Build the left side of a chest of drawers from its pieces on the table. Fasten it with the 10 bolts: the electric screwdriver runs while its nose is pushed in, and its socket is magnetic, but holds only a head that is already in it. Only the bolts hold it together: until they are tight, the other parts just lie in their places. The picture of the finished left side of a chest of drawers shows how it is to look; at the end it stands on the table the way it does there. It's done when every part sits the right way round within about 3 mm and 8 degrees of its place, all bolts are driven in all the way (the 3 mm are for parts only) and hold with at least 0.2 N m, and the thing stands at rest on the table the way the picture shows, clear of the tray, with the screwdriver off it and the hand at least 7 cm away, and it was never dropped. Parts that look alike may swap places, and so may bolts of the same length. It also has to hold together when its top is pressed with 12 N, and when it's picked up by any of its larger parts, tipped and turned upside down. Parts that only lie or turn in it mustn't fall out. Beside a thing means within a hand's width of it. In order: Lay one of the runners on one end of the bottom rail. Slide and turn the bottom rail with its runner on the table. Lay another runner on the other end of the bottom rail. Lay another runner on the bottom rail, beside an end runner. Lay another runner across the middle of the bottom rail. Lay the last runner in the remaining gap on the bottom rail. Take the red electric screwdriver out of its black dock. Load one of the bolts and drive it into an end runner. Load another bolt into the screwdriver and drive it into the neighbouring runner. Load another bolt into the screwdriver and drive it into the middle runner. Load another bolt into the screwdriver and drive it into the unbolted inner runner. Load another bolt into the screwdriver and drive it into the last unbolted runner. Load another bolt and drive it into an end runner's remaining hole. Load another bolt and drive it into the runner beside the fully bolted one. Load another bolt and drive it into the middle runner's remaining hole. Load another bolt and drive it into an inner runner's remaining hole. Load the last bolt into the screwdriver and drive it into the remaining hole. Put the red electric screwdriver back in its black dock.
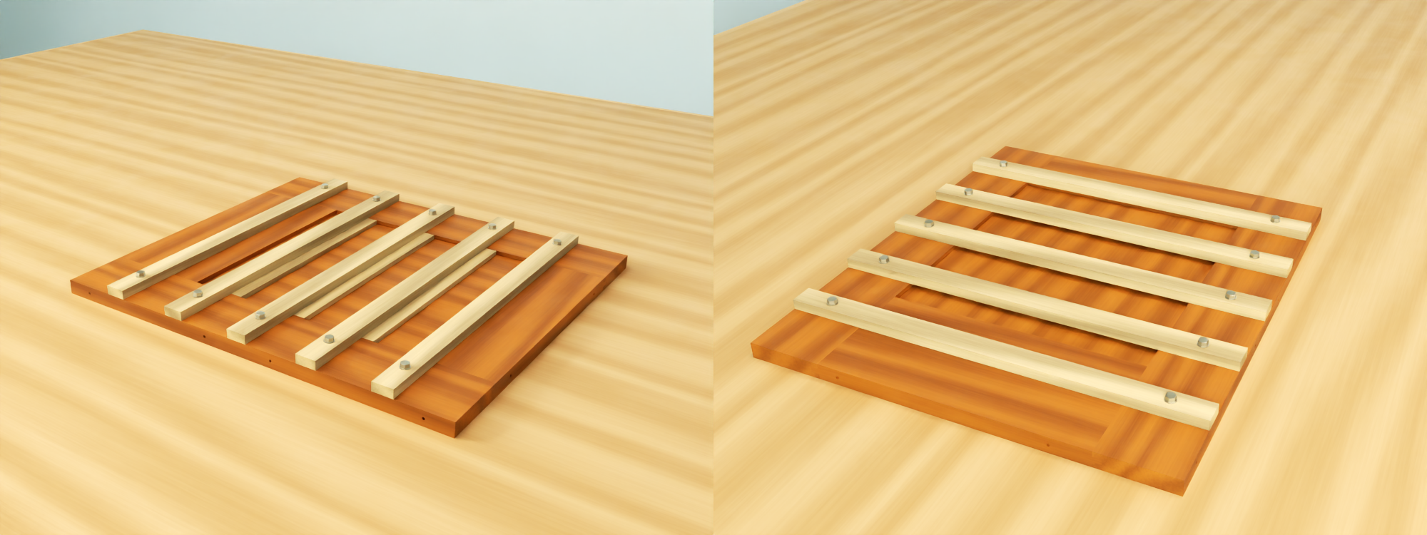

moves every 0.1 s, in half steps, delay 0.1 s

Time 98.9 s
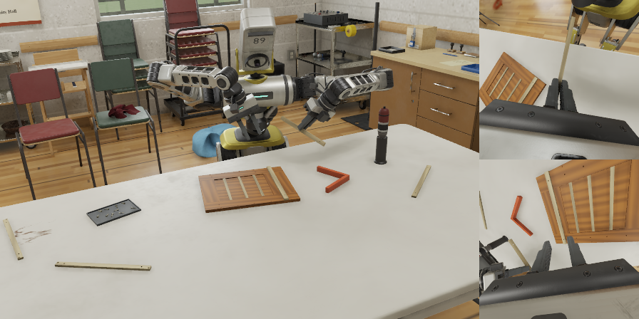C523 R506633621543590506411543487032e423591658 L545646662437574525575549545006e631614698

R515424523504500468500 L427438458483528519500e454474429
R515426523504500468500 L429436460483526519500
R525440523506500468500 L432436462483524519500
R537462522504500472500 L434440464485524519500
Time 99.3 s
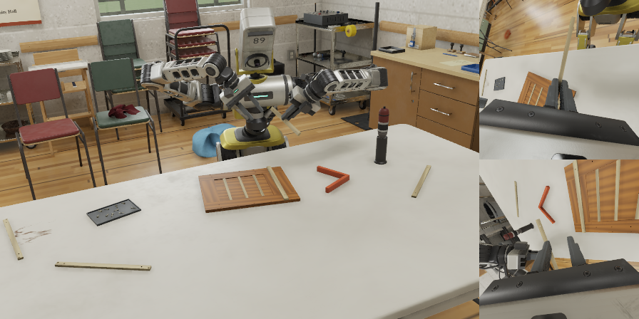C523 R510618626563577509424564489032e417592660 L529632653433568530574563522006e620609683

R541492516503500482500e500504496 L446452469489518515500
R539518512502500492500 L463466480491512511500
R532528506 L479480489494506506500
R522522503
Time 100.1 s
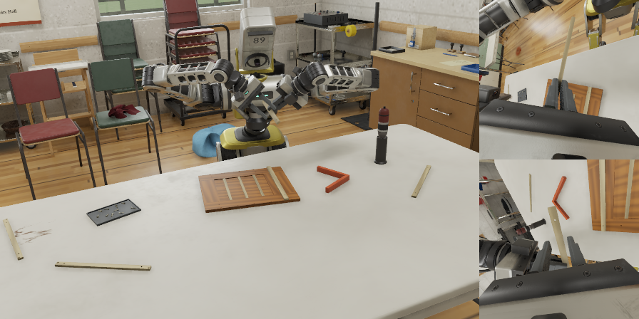C523 R520621629570571510430570490032e419593658 L520624648430564533570571510006e612608675

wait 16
R504504500
R510512499502498500500
R516518499
R516518499
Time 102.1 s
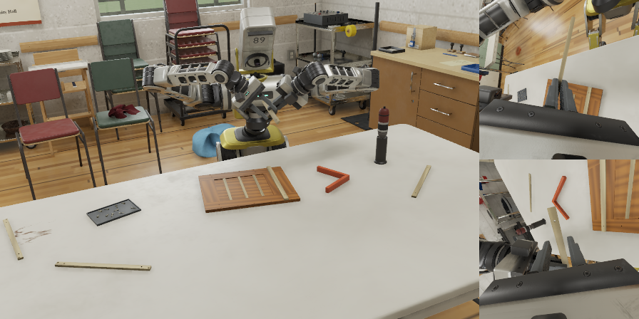C523 R521623629570571511430571490032e420594657 L520624648430564533570571510006e612608675

R510514501
R504506502
hold
R500500500500500500468
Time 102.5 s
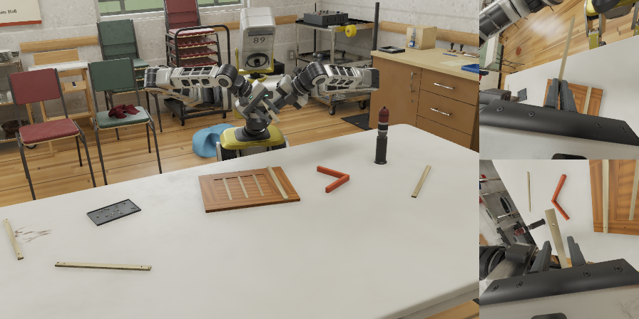C523 R523625629570571511430571490032e421594656 L520624648430564533570571510006e612608675

hold
hold
hold
hold
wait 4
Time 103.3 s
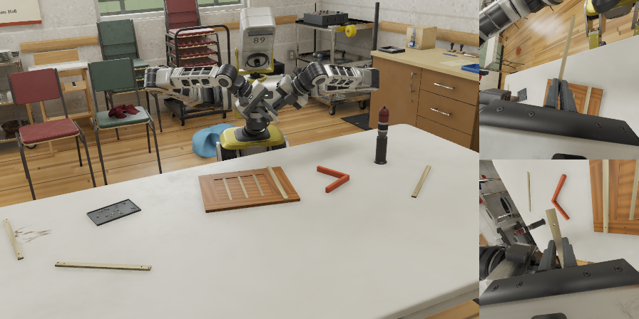C523 R523625629570571511430571490014e421594656 L520624648430564532570571510006e612608675

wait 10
L500500500500500500526
hold
hold
hold
R500502500 L502498500
R486512501 L514488493
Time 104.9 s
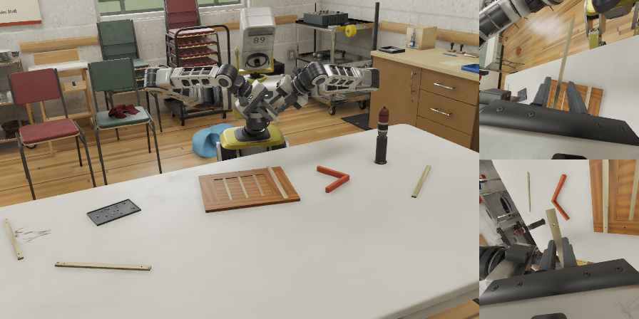C523 R523625629570571511430571490014e421594656 L520624648430564532570571510032e612608675

R468526500500500504500 L527474486
R449536477497500518500 L543460479
R435538450496500530500 L554450473e501478510
R428540434494500536500e518488497 L549456475
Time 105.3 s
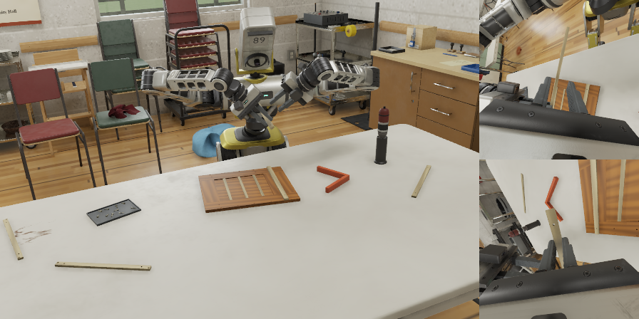C523 R513632624561579510422561489014e419596657 L529616644430564532570571510032e613605677

R424542430494498538500 L531470484
R424544430494498538500 L516484493
R426550432494498536500
R428556438494500534500
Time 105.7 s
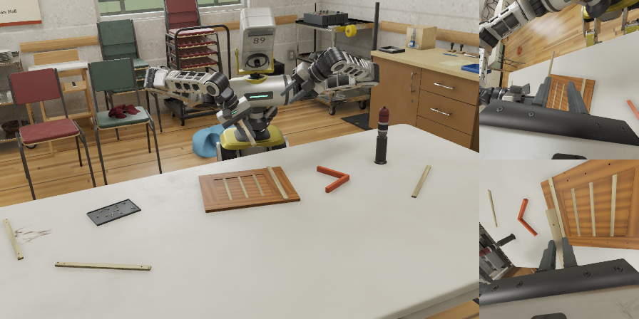C523 R496642609537593507408537485014e424595654 L534612642430564532570571510032e612604677

R432562442494500532500
R437568446494498530500
R439574448494498530500e525514482
R439574452496500528500
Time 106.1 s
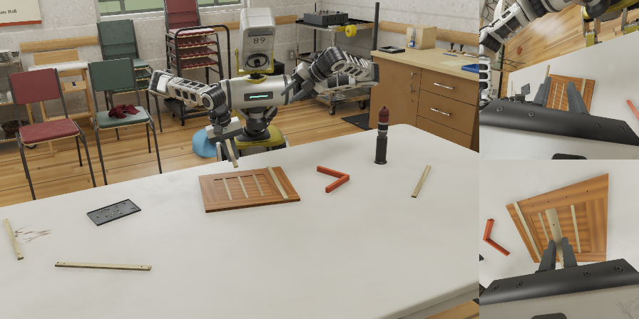C523 R484655598517598504403517484014e429598651 L534612642430564532570571510032e612604677

R441574455496500526500
R456574469497498518500
R475572483499500510500
R492558494498500504500
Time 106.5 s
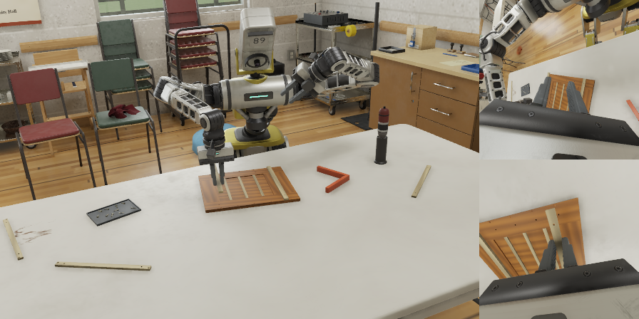C523 R473671590501600502401501483014e432604647 L534612642431564532570571510032e612604677

R498540500
R500522502
hold
hold
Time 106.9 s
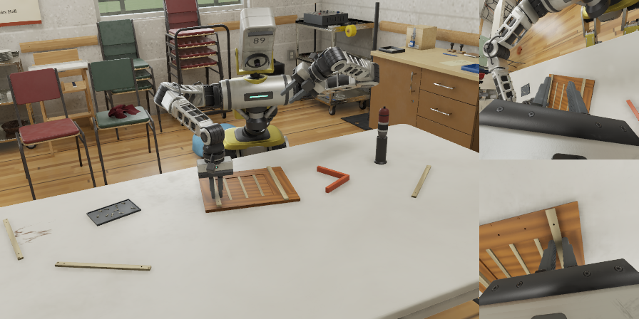C523 R472679589500600501401500483014e432607646 L534612642430564532570571510032e612604677

hold
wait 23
R500502498
R502504498
R502504500500498498500
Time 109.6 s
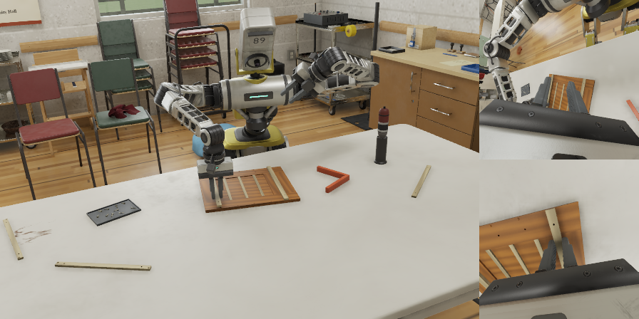C523 R472679589500600501401500483014e432607646 L534612642430564532570571510032e612604677

R500504500
R500504500
R500506500
hold
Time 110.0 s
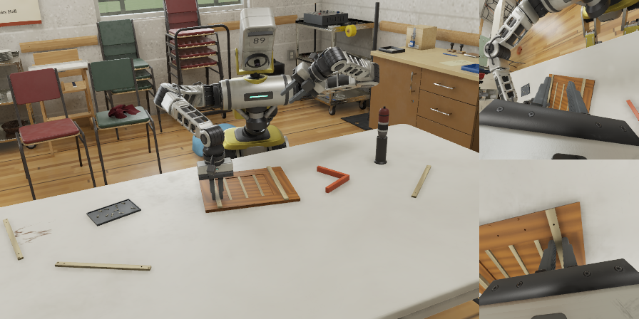C523 R473680589501600501402501482014e432608646 L534612642430564532570571510032e612604677

hold
hold
R500502500498502500500
hold
R500502500500500500500
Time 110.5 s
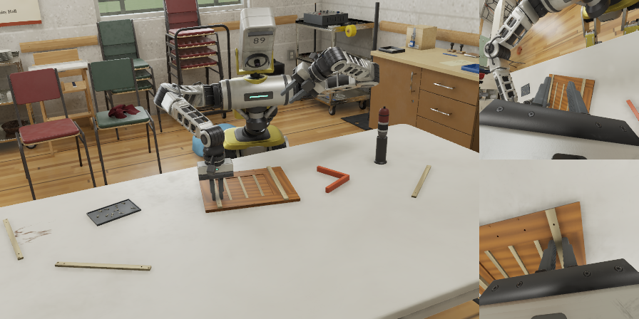C523 R473680589500600501401500483014e431607646 L534612642430564532570571510032e612604677

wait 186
R500502500500500500515
R500502500500500500513
hold
hold
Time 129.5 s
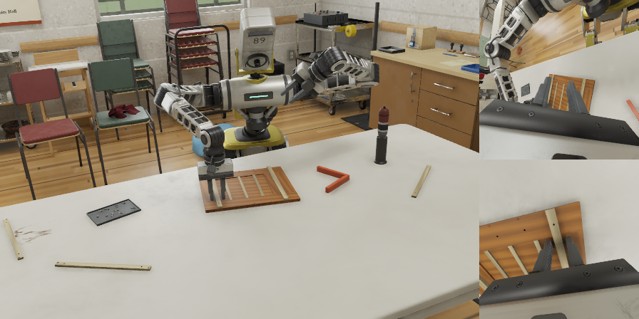C523 R473680589500600501401500483027e431608646 L534612642430564533570571510032e612604677

R500494500 L504502500502498498500
R500478500 L516514497513486489500
R500456500 L532530496527472480500
R500432500 L550548493540456470500
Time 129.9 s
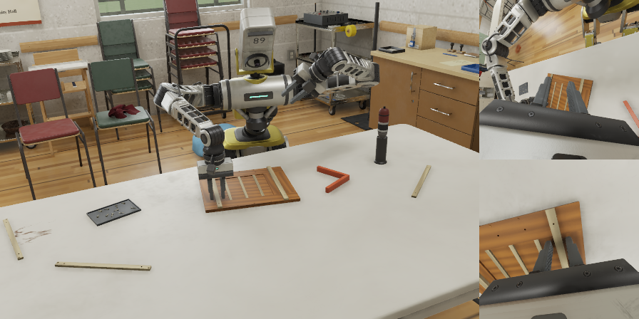C523 R473677589500600501401500483027e431606647 L536614642432566532573566520032e614604679

R500422498e507462512 L562560490550442461500
R502434500 L566564490552436459500
R502454500 L566564490552434461500
R500478500 L566566490552432461500e520496527
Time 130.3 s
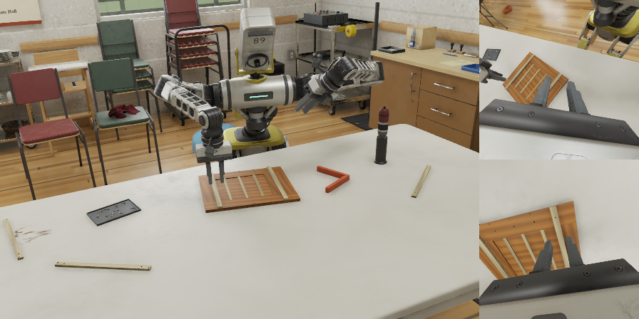C523 R473662589500600501401500483027e432599649 L549627640438573529566529570032e620604685

L566564490550430461500
L568564490548428461500
L567564488546428463500
L565562488544426463500e509494515
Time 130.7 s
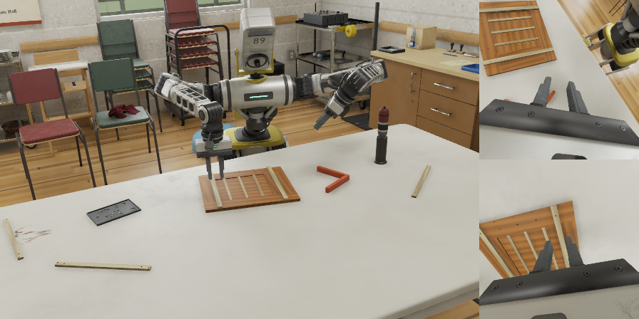C523 R473661589500600501401500483027e432599649 L564641638445579526520483596032e623604690

L566558490542424463500
L568550490540422464500
L568542490538422466500
L568534492536420468500
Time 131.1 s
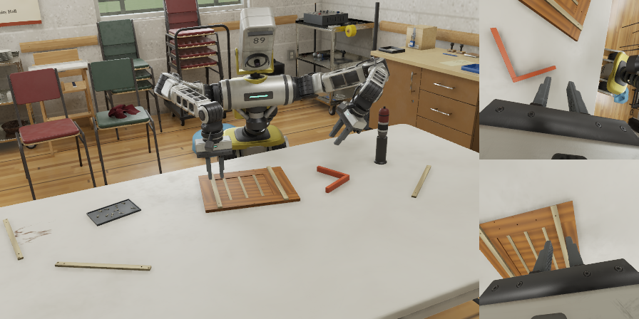C523 R473661589500600501401500483027e432599649 L579653635453585522458456580032e625603693

L568528492534420468503e509502512
L568522490532418468500e511512509
L568516490530416468497
L568510492528416470500e506508508
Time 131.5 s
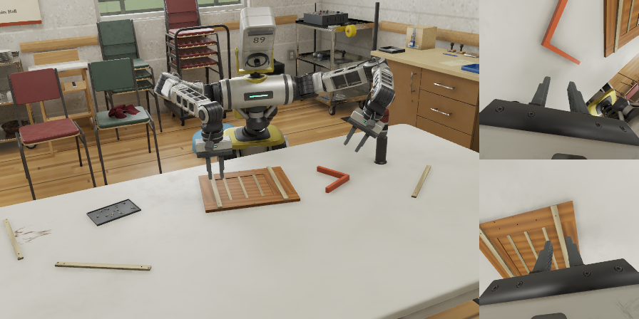C523 R473661589500600501401500483027e432599649 L594659634461591518413458526034e627605695

L566504492526414472500
L568506492524412472500e504506506
L568506490522412473500
L565506488521412475500
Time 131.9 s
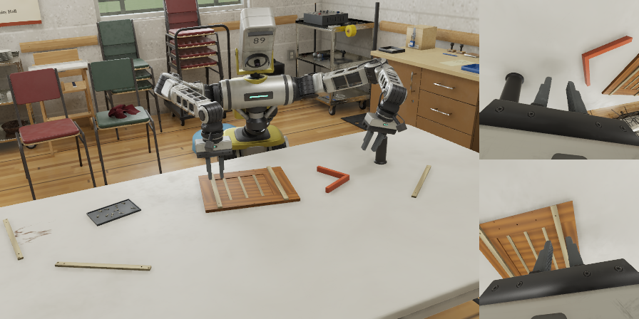C523 R473661589500600501401500483027e432599649 L609660632471595513411479459030e628606696

L565506488519412477500e504508498
L568506490517410477500
L570508492515410477500
L568504490511410479500e500508498
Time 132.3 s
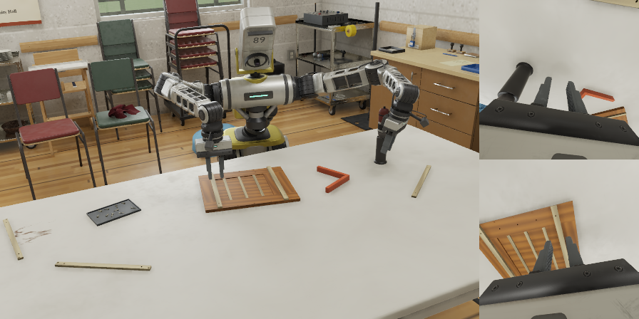C523 R473661589500600501401500483027e432599649 L626662629481598509464502407030e628606696

L566504490509408479500
L568506490507408482500
L567504488505408482500e500510492
L568506490503408482500
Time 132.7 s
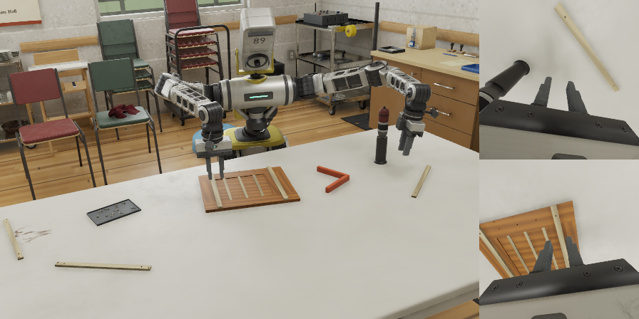C523 R473661589500600501401500483027e432599649 L638663627489599505525507403030e628608694

L568510492501408484500
L562520490499414486500
L552534491497428488500
L530542494498458494500e502526494
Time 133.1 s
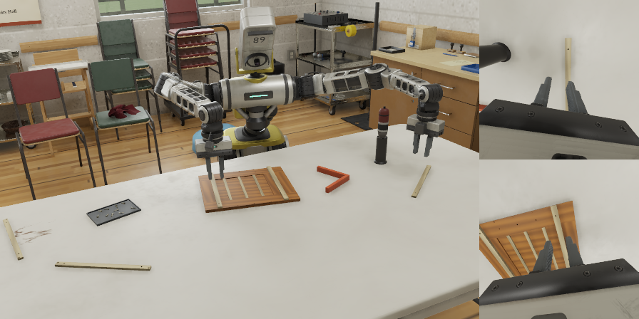C523 R473661589500600501401500483027e432599649 L652666625499600501580502440030e627611692

L510538497498484498500
L502522500
hold
hold
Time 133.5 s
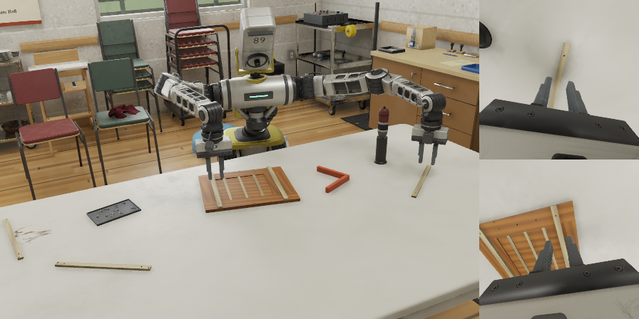C523 R473661589500600501401500483027e432599649 L655672625500600500587500450030e627614692

L500500500
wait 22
L500504500
L500518500
L500530500
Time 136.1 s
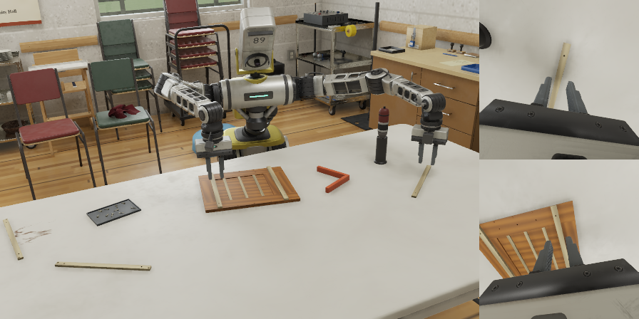C523 R473661589500600501401500483027e432599649 L655673625500600500587500450030e628615692

L500534500502502500500
L498532500
L498528500
L500520500
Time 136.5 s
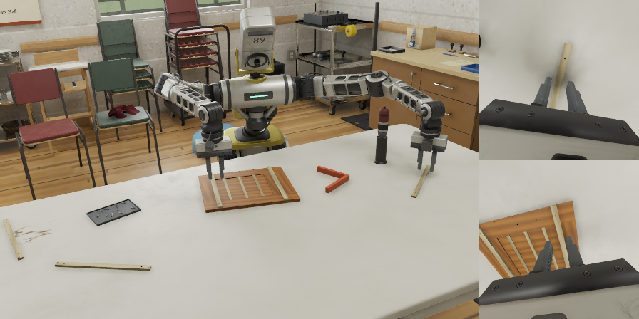C523 R473661589500600501401500483027e432599649 L655680625500600501586500449030e628618691

L500510500
L500504500
L500500500
hold
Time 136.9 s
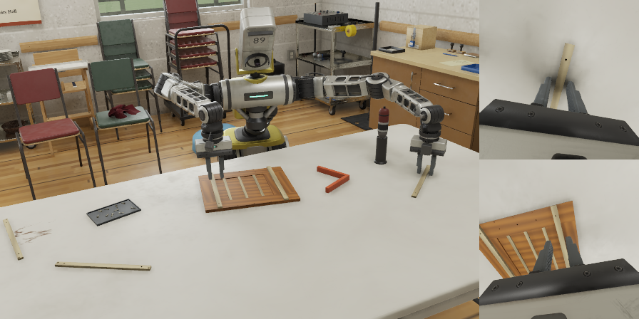C523 R473661589500600501401500483027e432599649 L655682625500600501586500449030e628618691

L500500500500500500470
hold
L500500500
hold
hold
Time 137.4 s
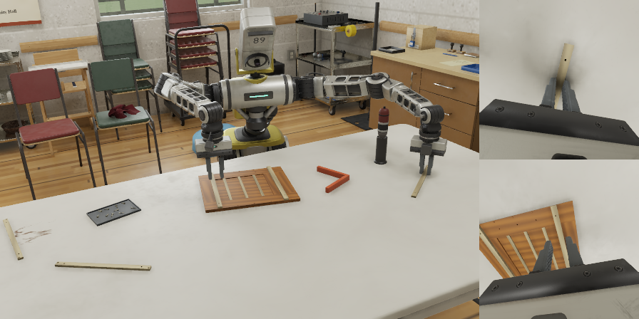C523 R473661589500600501401500483027e432599649 L655682625500600501586500449013e628618691

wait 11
L500490500
L502468500500502500500
L494446498500508500500
L478434495500516500500
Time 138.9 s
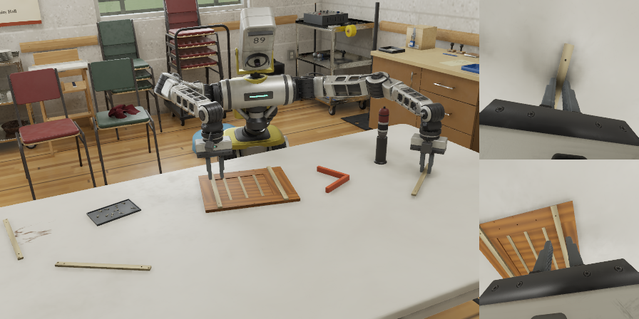C523 R473661589500600501401500483027e432599649 L655678625500600501586500448013e628616691

L453438491500526500500
L425456484500536500500
L407474480500542500500
L401482480500546500500
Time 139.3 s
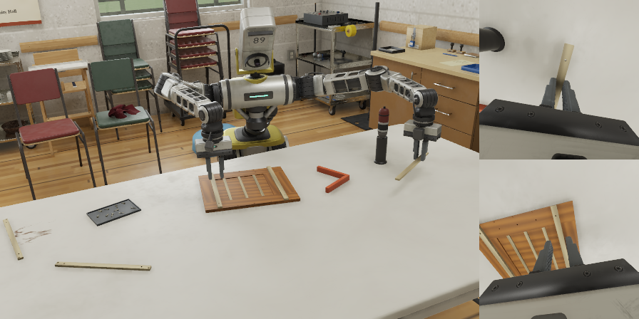C523 R473661589500600501401500483027e432599649 L640666622501600500569499428013e627610693

L399486480500546500500
L397490480500548500500e481482481
L395494480500548502500
L395498482500548502500
